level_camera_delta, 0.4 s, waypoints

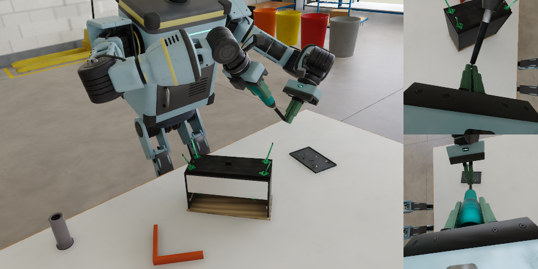R 143 371 914, 52 77 37, 64 -7 -76, 36. L 242 498 985, -52 77 -37, -59 -1 81, 2. Base. Camera 716, -3 48 88, 100 7 0

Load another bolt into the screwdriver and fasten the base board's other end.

R501500501529543522464 L501500500500500500498 B500500500
